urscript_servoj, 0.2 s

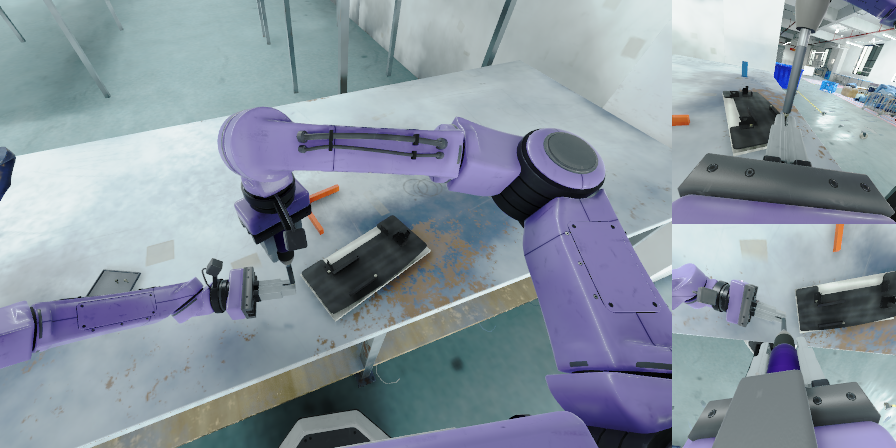R joints 100 15 94 98 -42 -116 93, 418 40 239, 2 0 -100, 50 -87 1, 37. L joints 79 51 56 100 43 -57 47, 420 48 82, 0 -100 -1, -100 0 1, 2. Torso joints 708. Base. Camera 125 -10 658, 61 -8 -78, -14 -99 0
servoj([1.7394, 0.2534, 1.6402, 1.7114, -0.7281, -2.0250, 1.6229]) # right
rq_move(155) # right
servoj([1.3740, 0.8875, 0.9747, 1.7501, 0.7500, -0.9967, 0.8271]) # left
rq_move(249) # left
set_torso([0.708])
set_base([0.000, 0.000, 0.0000])

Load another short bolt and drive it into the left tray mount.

servoj([1.7251, 0.2537, 1.6315, 1.7155, -0.7499, -2.0114, 1.6175]) # right
rq_move(253) # right
rq_move(241) # left
set_base([0.000, 0.000, -0.0002])
